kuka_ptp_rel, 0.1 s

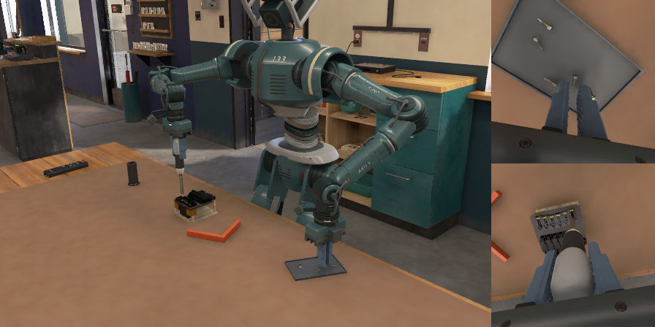R joints 78 39 -85 111 81 -91 71, 410 -127 219, 0 0 -100, 2 -100 0, 34. L joints 24 80 -61 99 72 -56 109, 323 456 28, 0 -1 -100, -100 5 0, 11. Torso joints 459. Base. Camera 1211 1233 722, -59 -74 -33, -77 63 -3

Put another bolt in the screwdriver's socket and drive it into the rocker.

R: PTP_REL {A1 -0.09, A2 0.04, A3 -0.05, A4 0.07, A5 -0.10, A6 0.07, A7 0.03}
R: GRIP(0.3)
